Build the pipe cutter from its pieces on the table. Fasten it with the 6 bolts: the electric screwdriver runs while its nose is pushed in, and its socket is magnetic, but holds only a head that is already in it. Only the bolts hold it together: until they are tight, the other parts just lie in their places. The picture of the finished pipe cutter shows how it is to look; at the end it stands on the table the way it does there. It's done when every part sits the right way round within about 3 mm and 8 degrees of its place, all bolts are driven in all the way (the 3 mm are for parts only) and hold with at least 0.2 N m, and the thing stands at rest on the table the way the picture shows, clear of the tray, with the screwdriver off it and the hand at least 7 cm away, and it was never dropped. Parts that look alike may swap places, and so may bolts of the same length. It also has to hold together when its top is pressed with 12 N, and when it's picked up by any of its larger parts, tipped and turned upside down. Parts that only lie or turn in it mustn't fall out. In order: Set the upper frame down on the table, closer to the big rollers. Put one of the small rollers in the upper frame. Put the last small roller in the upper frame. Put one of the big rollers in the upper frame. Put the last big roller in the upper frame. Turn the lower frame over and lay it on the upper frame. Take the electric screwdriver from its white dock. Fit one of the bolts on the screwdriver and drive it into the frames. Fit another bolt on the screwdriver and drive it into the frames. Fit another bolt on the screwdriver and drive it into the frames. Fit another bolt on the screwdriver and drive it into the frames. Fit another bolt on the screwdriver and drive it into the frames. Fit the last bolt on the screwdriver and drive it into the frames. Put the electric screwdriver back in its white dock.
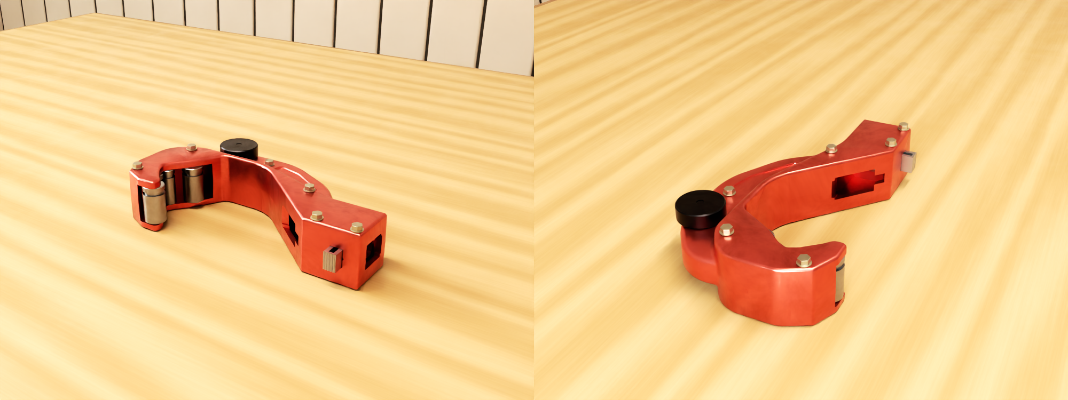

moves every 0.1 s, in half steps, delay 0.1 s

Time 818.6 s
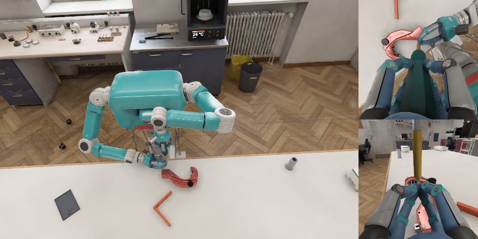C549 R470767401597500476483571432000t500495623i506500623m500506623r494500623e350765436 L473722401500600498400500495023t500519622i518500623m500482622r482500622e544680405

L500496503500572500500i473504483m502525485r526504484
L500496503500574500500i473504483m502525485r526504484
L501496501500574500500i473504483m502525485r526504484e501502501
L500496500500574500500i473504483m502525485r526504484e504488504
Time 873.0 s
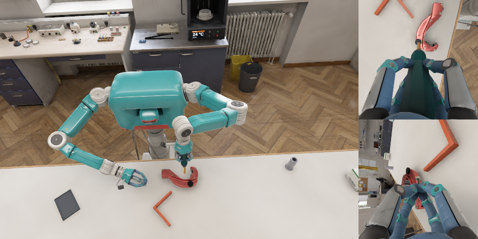C549 R446767374590538478476585546000t500495623i506500623m500506623r494500623e334723412 L499713379500600498424501565023t500519622i518500623m500482622r481500622e560677414

R559498518440484494500e535570513 Li473503483m499526483r527503483
R559498516440486494500 Li473503483m499526483r527503483
R560494517439486496500 Li473503483m499526483r527503483
R560498520439488496500 Li473503483m499526484r527503484
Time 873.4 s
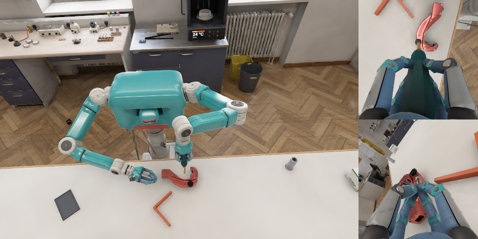C549 R459767377594524476476597502000t500495623i506500623m500506623r494500623e342737413 L499713379500600498424501565023t500519622i518500623m500482622r481500622e560677414

R559498518437490494500 Li473503483m499526484r527503484
R560496514437494494500 Li473503483m499526483r527503483
R561496510440496494500 Li473503483m499526483r527503483
R563496506447498495500 Li473503483m499526484r527503484
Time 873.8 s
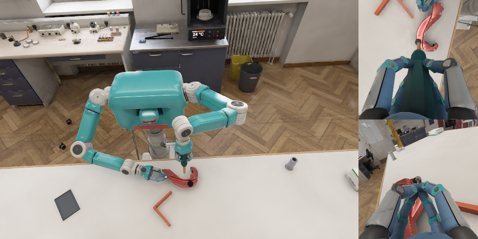C549 R472767381597509476481588456000t500495623i506500623m500506623r494500623e353749416 L499713379500600498424501565023t500519622i518500623m500482622r481500622e560677414

R564498504460498496500 Li473503483m499526484r527503484
R565500500477500498500 Li473503483m499526484r527503484
R563500496 Li473503483m499526483r527503483
R554498495 Li473503483m499526483r527503483
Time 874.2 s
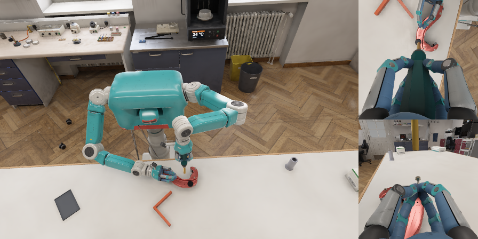C549 R487767381597499476484571432000t500495623i506500623m500506623r494500623e368755418 L499713379500600498424501565023t500519622i518500623m500482622r481500622e560677414

R539498495e540488485 Li473503483m499526484r527503484
R521498498 Li473503483m499526484r527503484
R507498498 Li473503483m499526484r527503484
Li473503483m499526484r527503484
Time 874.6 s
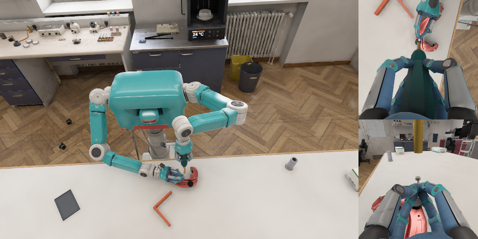C549 R495768380597499476483571431000t500495623i506500623m500506623r494500623e376753415 L499713379500600498424501565023t500519622i518500623m500482622r481500622e560677414

Li473503483m499526484r527503484
Li473503483m499526484r527503484
Li473503483m499526484r527503484
Li473503483m499526484r527503484
Li473503483m499526484r527503484
Li473503483m499526484r527503484
Li473503483m499526484r527503484
Li473503483m499526484r527503484
Li473503483m499526484r527503484
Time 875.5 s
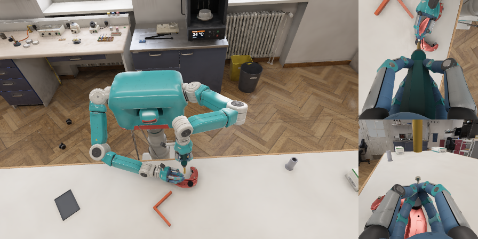C549 R496768379597499476483571431000t500495623i506500623m500506623r494500623e377753415 L499713379500600498424501565023t500519622i518500623m500482622r481500622e560677414

Li473503483m499526484r527503484
Li473503483m499526484r527503484
Li473503483m499526483r527503483
Li473503483m499526483r527503483
Li473503483m499526484r527503484
Li473503483m499526484r527503484
Li473503483m499526484r527503484
Li473503483m499526484r527503483
Li473503483m499526484r527503483
Li473503483m499526484r527503483
Li473503483m499526484r527503484
Li473503483m499526484r527503484
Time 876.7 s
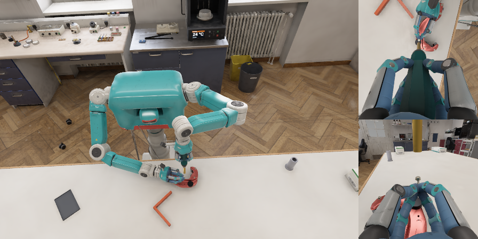C549 R496768379597499476483571431000t500495623i506500623m500506623r494500623e377753415 L499713379500600498424501565023t500519622i518500623m500482622r481500622e560677414

Li473503483m499526484r527503483
Li473503483m499526484r527503483
Li473503483m498526484r527503483
Li473503483m498526484r527503484
Li473503483m498526484r527503484
Li473503483m498526484r527503483
Li473503483m498526484r527503483
Li473503483m498526484r527503483
Li473503483m498526484r527503484
Li473503483m498526484r527503484
Li473503483m498526484r527503483
Li473503483m498526484r527503483
